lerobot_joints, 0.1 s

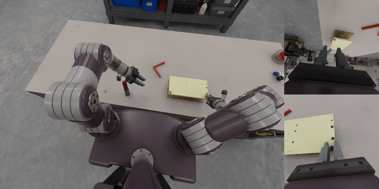R joints 54 50 55 69 116 42 7, 418 -440 118, 71 7 -70, 9 -100 0, 17. L joints 7 3 85 65 61 53 -146, 382 66 259, 0 -71 -71, 100 0 0, 30. Torso joints 851. Base. Camera 0 8 943, 39 6 -92, 16 -99 0
{"right_j1.pos": 53.6, "right_j2.pos": 50.4, "right_j3.pos": 54.7, "right_j4.pos": 68.9, "right_j5.pos": 115.7, "right_j6.pos": 41.9, "right_j7.pos": 7.4, "right_grip.pos": 19, "left_j1.pos": 6.6, "left_j2.pos": 2.9, "left_j3.pos": 85.3, "left_j4.pos": 64.8, "left_j5.pos": 60.9, "left_j6.pos": 53.3, "left_j7.pos": -146.0, "left_grip.pos": 32, "t1.pos": 850.8, "forward.pos": 0.0, "left.pos": 0.0, "turn_left.pos": 0.0}

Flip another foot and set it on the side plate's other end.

{"right_j1.pos": 53.5, "right_j2.pos": 50.5, "right_j3.pos": 54.6, "right_j4.pos": 68.8, "right_j5.pos": 115.8, "right_j6.pos": 41.8, "right_j7.pos": 7.6, "right_grip.pos": 35, "left_j1.pos": 6.5, "left_j2.pos": 2.9, "left_j3.pos": 85.3, "left_j4.pos": 64.8, "left_j5.pos": 60.9, "left_j6.pos": 53.3, "left_j7.pos": -146.0, "left_grip.pos": 32, "t1.pos": 850.8, "forward.pos": 0.0, "left.pos": 0.0, "turn_left.pos": 0.0}
